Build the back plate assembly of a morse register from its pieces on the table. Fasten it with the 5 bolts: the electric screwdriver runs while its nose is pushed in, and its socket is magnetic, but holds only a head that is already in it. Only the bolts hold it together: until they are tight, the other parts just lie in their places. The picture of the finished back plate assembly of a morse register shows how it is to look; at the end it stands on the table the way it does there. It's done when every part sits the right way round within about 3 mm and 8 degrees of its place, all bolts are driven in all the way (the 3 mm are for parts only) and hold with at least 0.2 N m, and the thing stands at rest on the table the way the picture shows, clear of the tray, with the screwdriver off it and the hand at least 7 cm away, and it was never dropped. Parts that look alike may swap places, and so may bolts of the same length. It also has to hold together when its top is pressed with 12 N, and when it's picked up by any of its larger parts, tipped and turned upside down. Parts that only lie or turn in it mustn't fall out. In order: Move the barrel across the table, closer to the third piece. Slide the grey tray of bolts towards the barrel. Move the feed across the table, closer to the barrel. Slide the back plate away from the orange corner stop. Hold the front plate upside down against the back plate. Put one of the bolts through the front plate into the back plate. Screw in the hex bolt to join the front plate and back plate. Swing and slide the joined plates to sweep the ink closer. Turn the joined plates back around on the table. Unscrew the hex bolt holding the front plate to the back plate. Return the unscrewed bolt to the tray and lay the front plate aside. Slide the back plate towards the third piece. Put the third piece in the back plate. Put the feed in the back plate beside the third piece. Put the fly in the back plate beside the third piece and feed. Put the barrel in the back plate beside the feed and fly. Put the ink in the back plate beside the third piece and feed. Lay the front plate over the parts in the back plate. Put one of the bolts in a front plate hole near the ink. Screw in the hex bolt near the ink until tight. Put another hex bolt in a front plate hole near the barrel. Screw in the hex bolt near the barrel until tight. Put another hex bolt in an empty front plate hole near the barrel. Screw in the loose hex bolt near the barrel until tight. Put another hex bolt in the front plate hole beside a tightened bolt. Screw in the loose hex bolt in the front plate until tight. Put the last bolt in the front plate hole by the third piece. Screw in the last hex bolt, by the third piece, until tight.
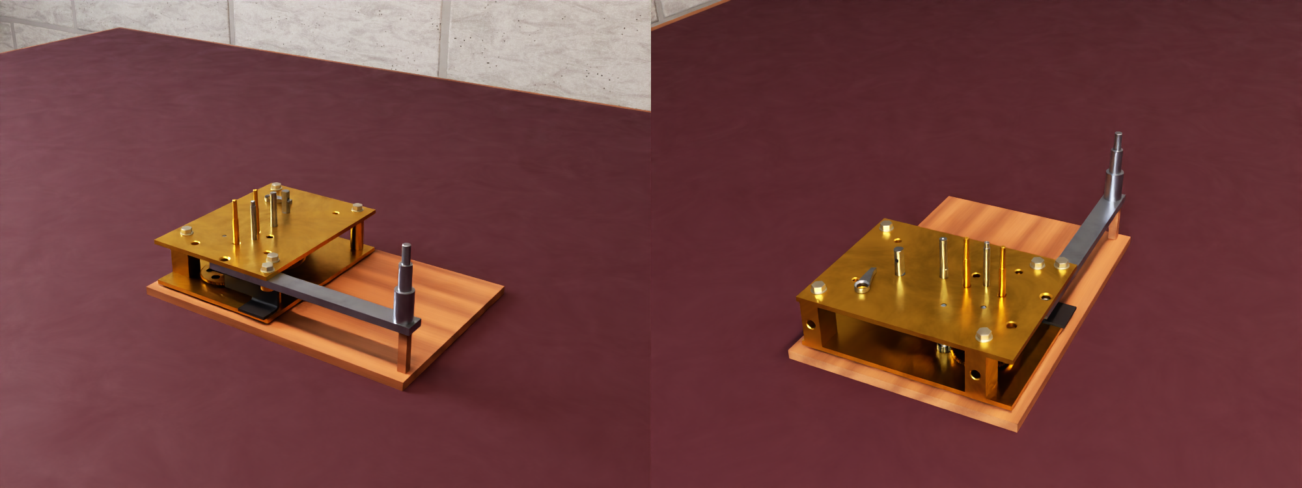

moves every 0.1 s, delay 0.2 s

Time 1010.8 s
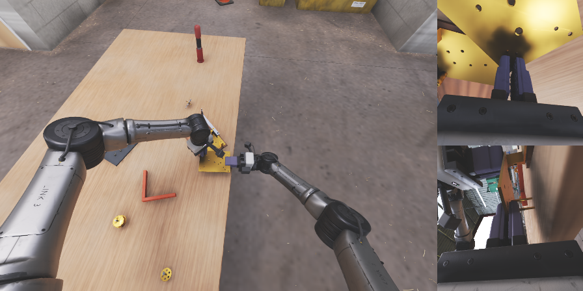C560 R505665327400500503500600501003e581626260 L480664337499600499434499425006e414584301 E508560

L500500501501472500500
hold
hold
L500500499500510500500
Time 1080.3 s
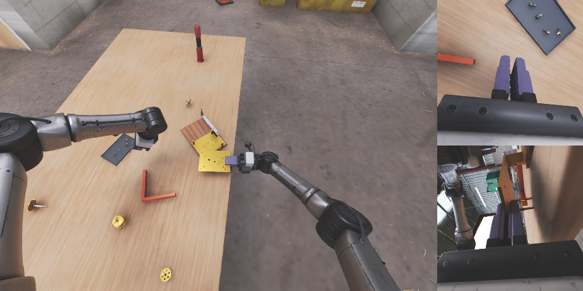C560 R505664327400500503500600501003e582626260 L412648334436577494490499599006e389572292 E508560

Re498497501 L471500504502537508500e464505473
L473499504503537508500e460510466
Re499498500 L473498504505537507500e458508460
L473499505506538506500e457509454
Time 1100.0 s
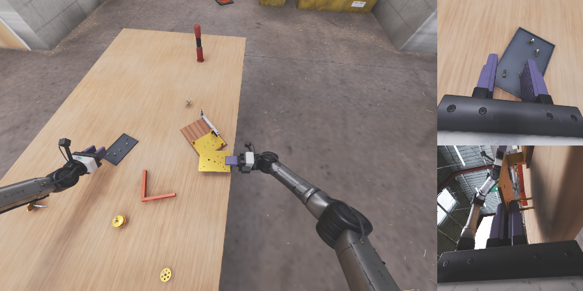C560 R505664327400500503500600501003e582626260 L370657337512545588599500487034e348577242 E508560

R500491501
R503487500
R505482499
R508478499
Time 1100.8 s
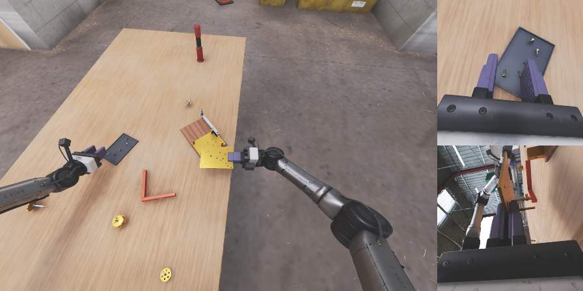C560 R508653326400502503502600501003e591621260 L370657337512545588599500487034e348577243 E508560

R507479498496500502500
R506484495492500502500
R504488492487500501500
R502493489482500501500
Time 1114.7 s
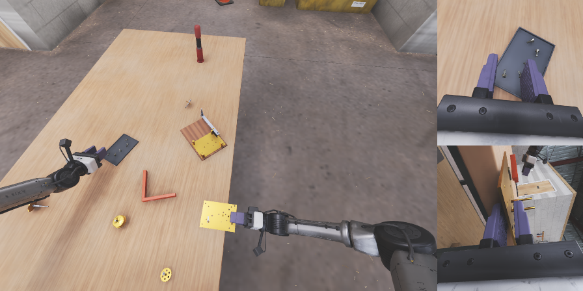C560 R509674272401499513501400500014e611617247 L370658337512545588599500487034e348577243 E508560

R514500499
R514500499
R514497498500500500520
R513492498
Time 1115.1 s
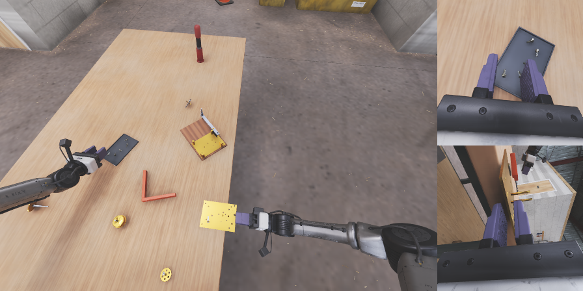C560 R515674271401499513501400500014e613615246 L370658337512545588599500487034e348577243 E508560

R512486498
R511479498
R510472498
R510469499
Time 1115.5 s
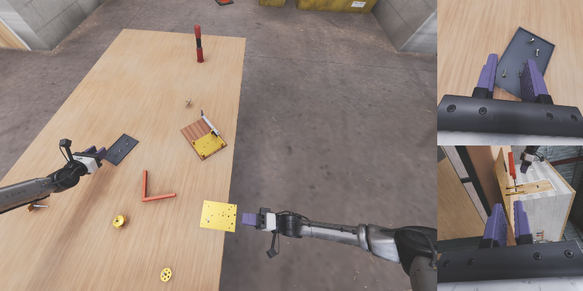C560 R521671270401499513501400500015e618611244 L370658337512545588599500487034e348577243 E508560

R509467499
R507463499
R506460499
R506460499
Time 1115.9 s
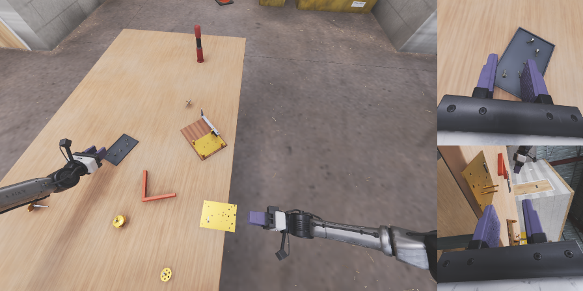C560 R525658270401499513500400500034e625602241 L370658337512545588599500487034e348577243 E508560

R506464498
R504473499
R502483500e505487499
R501492500
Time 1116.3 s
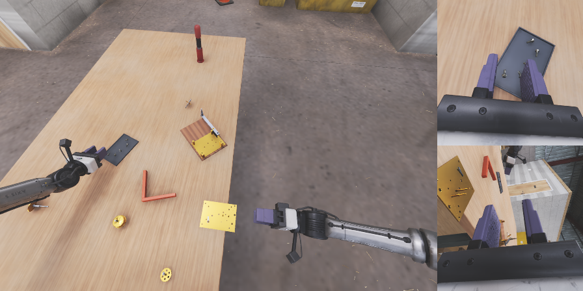C560 R527641269401500513500400500034e632591237 L370658337512545588599500487034e348577243 E508560

hold
hold
R500500500
hold
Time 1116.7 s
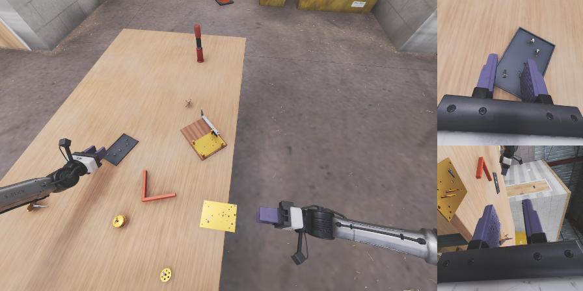C560 R528636269401499513501400500034e633587236 L370658337512545588599500487034e348577243 E508560

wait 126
R500497500
R499488500
R499478500
R500466501
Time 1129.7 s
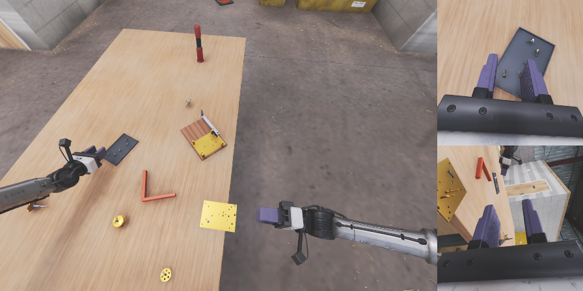C560 R528635269401499513501400500034e633587236 L370658337512545588599500487034e348577243 E508560

R501457501
R501452501
R500451501
R499453501
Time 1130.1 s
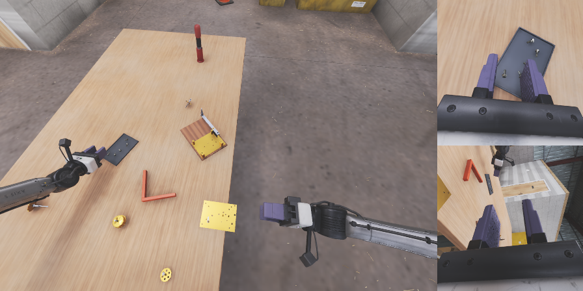C560 R528620269401499513500400500034e636580233 L370658337512545588599500487034e348577243 E508560

R498460501
R499470500
R500481499
R500492500
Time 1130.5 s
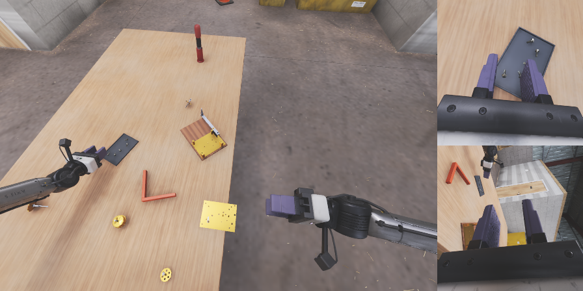C560 R528601270401500513500400500034e639569229 L370658337512545588599500487034e348577243 E508560

R500498500
hold
hold
hold
hold
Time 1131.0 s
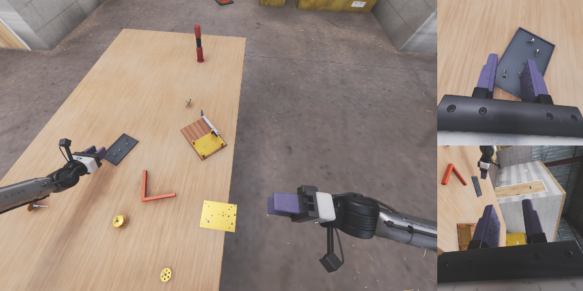C560 R528598270401499513501400500034e640567228 L370658337512545588599500487034e348577243 E508560

hold
R500501503500501499500
R500502507501503498500
R501503512502505496500
R502505518502507493500e498496504
R503506524502509491500
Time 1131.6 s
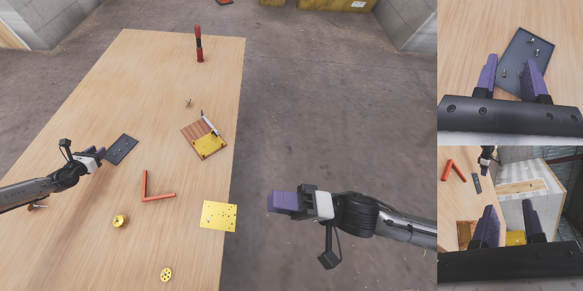C560 R528598272401501516499400499034e640567228 L370658337512545588599500487034e348577243 E508560

R505507529503511489500
R508509531503512487500
R510508533503513485500
R513508535502514483500
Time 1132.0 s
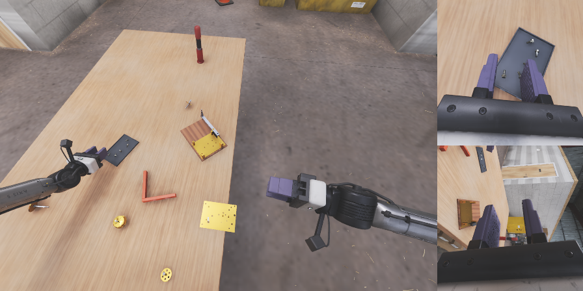C560 R529602282406514530484401496034e639567230 L370659337512545588599500487034e349578243 E508560

R517509536501514481500e497495507
R520509534500513480500e497496507
R522508530498512478500e497498507
R524506526496511477500e497498507
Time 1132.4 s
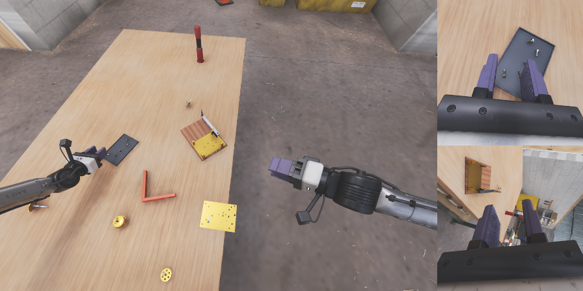C560 R535605297420536548458409499034e638565233 L370658337512545588599500487034e348577243 E508560

R526507522494509477500e497498507
R527505516493507477500e497498507
R527502509491505477500e496497507 Le499502498
R526500503489503478500e496497507
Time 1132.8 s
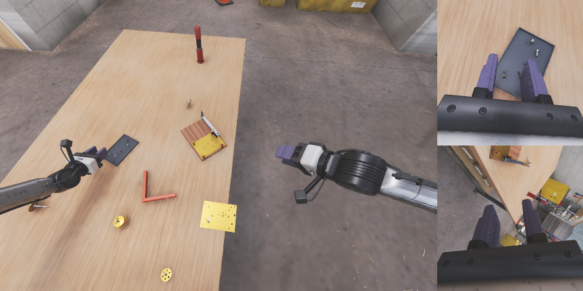C560 R546609308444562554432428512034e636565236 L370659337512545589599500487034e348578243 E508560

R524497499488501480500e496497507
R522494494487499481500e496496507
R521492490486498483500e496496507 Le501498502
R519490487485496484500e496497507
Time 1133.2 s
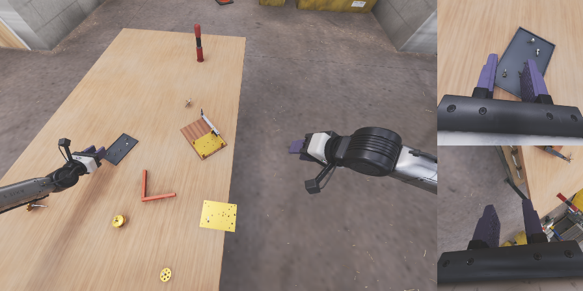C560 R556607309469584544414455524034e635562238 L370657337512545588599500487034e348577242 E508560

R517489486485495486500e496497507
R514489485486494488500
R513487485487493490500e497497505
R511488486488494492500
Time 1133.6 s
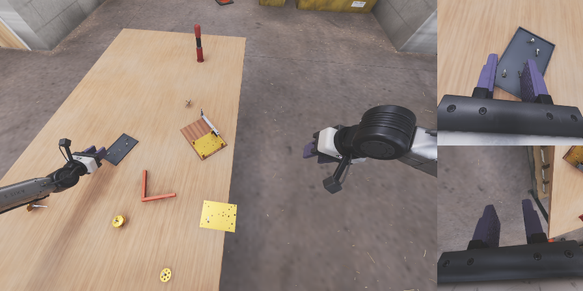C560 R564603303486596523405481525034e634561241 L370657337512545588599500487034e348577243 E508560

R509489488490495494500e498500504
R507490490492495495500
R505493492493496496500
R504496495495497497500e498501502
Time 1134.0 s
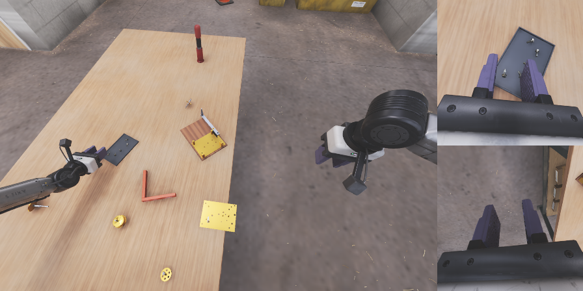C560 R568599298496600506402495518034e633561242 L370659337512545588599500487034e348578243 E508560

R502497497 Le499502497
Re500502501
R500499501500500500500
hold
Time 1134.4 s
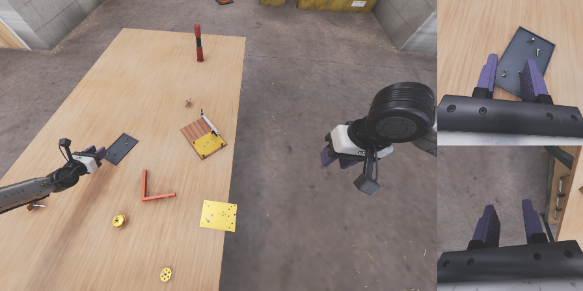C560 R570597295499600501401499514034e632560243 L370658337512545588599500487034e348578242 E508560

hold
hold
hold
hold
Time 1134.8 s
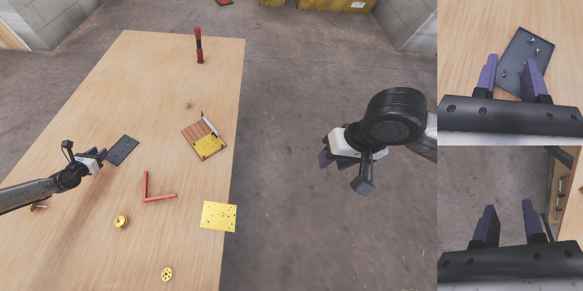C560 R570599296499600500401499514034e632562243 L370660337512545588599500487034e349579244 E508560

hold
hold
hold
hold
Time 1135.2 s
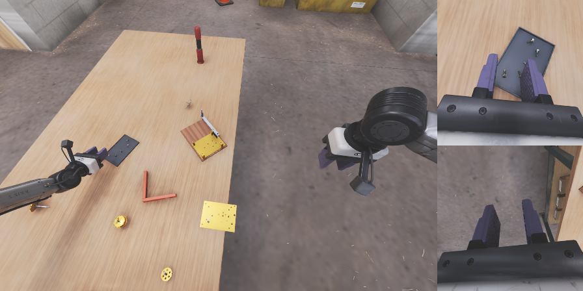C560 R570599296499600500401499514034e632562243 L370660337512545588599500487034e349579244 E508560

hold
L500496500
L500489500
L500484500
L500483500
L500486500
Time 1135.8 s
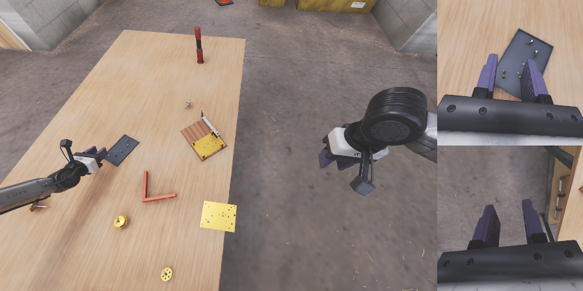C560 R570599296499600500401499514034e632562243 L370658337512545589599500487034e348578242 E508560

L500493500
hold
hold
hold
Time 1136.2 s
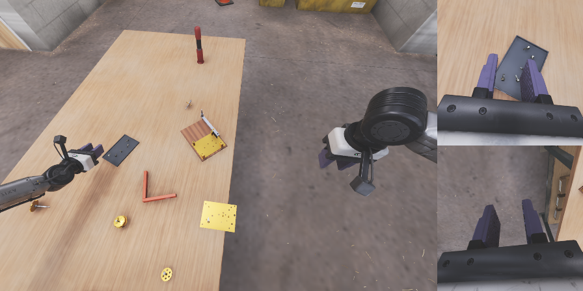C560 R570599296499600500401499514034e632562243 L370652337512545588599500487034e347575239 E508560

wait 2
B500500501
B500500509
B500500521
B500500535
B500500547
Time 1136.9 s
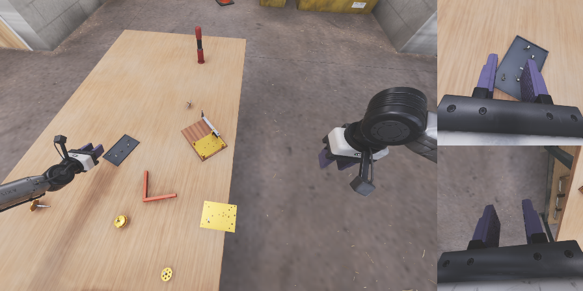C560 R570599296499600500401499514034e632562243 L370652337512545588599500487034e347575239 E508560

B500500557
B500500566
B500500572
B500500575
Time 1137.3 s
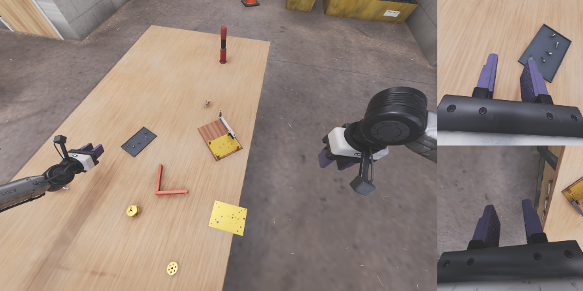C560 R570599296499600500401499514034e632562243 L370652337512545588599500487034e347575239 E508560

B500500576
B500500575
B500500572
L500500500 B500500565
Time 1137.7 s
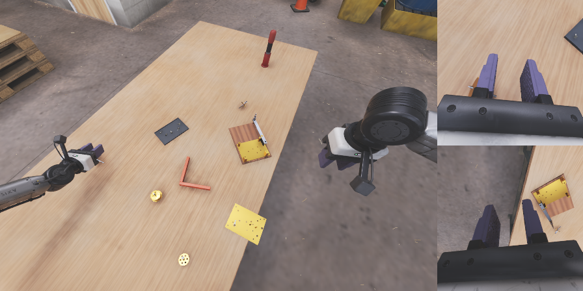C560 R570599296499600500401499514034e632562243 L370652337512545588599500487034e347575239 E508560

B500500557
B500500546
B500500534
B500500521
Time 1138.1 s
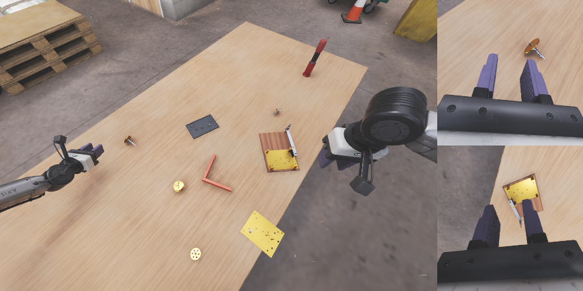C560 R570599296499600500401499514034e632562243 L370652337512545588599500487034e347575239 E508560

hold
hold
hold
hold
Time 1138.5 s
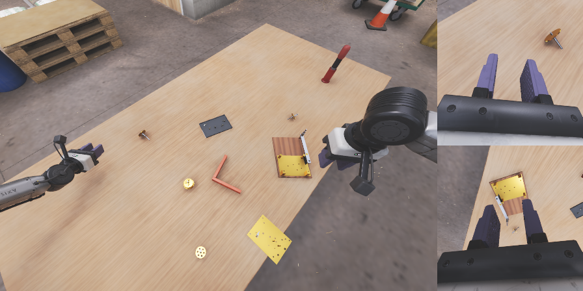C560 R570599296499600500401499514034e632562243 L370652337512545588599500487034e347575239 E508560

hold
hold
hold
hold
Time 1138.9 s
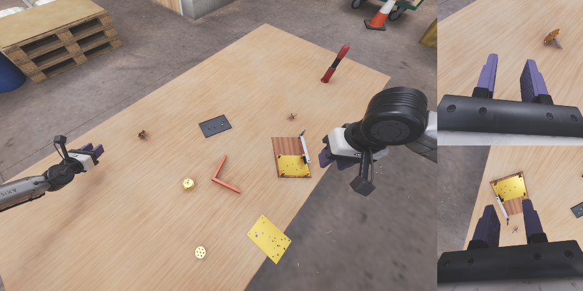C560 R570599296499600500401499514034e632562243 L370652337512545588599500487034e347575239 E508560

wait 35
R502503502500500500510 L504498499498500500500
R505509506500499500500 L511493497496500501500
R507514511 L517489495493500501500
R509518514500499500500 L522487493491500501500
R510519515500499500500 L524486493490500501500
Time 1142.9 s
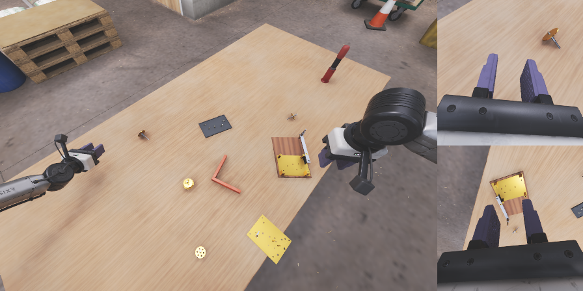C560 R571600297499600500401499514034e632563243 L372651337512548587599500487034e347574239 E508560

R511521517500498500500 L526485492490500502500
R512523518 L528484491488500502500
R514526519501498500500 L530483490487500502500
R516530522501498500500 L535481489485500502500
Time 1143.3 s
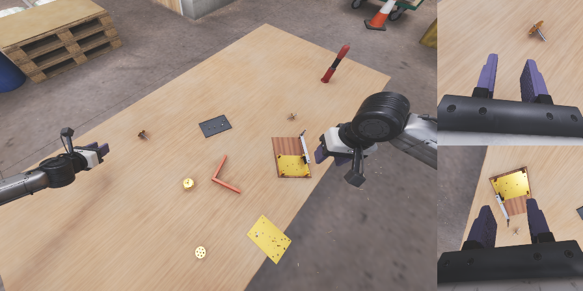C560 R575608303499600500401499512044e632567245 L382645333510559580599500487034e346571237 E508560

R518534525500497500500 L540478488483500502500
R519535527500497500500 L542476488482501502500e507489521
R519535528 L541474488482501502500
R519535529501498499500 L541474487483500502500e513484531
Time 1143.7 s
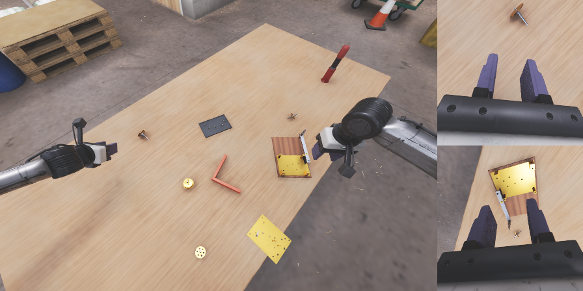C560 R582621313499600500400499508044e630572247 L397637329508575565599500487034e347569240 E508560

R519536528501497499500 L542475486483500502500
R517532526501497500500 L543474487482500502500e520480537
R515529523500498500500 L543475487482499503500
R512521518500498500500 L542473487483499503500
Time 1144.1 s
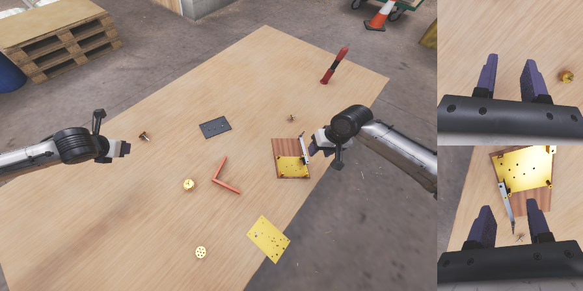C560 R590639325499600500400499505044e625580252 L415629323506590544599500486034e351566252 E508560

R509513513 L542473488482500502500
R505508507 L540475489483500502500e531477534
R502503503e499499502 L537478490485499502500
L529483492488499502500
